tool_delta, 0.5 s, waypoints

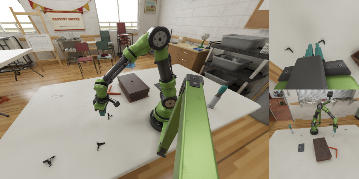R -198 463 370, -18 98 5, 12 -3 99, 12. Camera 561, 0 60 80, 100 0 0

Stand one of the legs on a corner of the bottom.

R445370517512509461500
